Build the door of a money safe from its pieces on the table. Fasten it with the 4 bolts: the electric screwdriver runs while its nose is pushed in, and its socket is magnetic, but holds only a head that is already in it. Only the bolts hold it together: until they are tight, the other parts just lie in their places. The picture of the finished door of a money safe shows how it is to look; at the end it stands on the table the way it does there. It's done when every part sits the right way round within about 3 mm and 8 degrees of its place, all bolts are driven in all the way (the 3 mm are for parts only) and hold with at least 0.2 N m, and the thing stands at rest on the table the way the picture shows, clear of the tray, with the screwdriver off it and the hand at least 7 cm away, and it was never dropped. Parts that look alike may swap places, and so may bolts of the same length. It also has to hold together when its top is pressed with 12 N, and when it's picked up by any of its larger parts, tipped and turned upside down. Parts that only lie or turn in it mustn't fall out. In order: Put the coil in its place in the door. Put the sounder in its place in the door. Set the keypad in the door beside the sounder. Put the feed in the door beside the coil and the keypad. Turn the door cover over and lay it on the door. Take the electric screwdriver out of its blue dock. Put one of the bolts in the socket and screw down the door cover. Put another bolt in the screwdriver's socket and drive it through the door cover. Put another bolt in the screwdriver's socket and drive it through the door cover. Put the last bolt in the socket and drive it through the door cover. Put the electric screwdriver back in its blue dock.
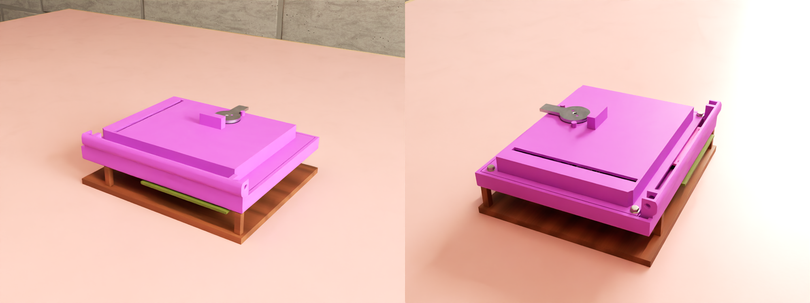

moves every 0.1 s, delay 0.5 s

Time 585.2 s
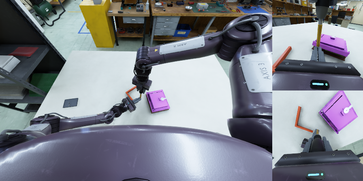C560 R507638328499600499589500455034e571534310 L507668329580520556557500418002e401603264 E500560

hold
hold
hold
hold
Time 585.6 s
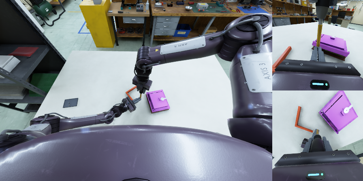C560 R508638328499600499589500455034e571534310 L507668329580520556557500418002e401603264 E500560

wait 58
L501498499500500500514
L501498499500500500508
hold
hold
hold
hold
